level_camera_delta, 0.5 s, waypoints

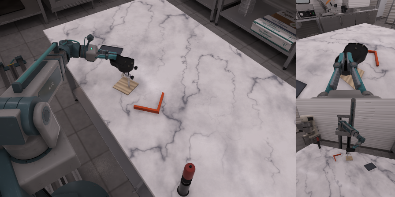R -176 777 947, 97 24 7, 6 2 -100, 6. Base. Camera 972, 0 76 65, 100 0 0

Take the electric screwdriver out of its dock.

R500500500500500500515 B500500500
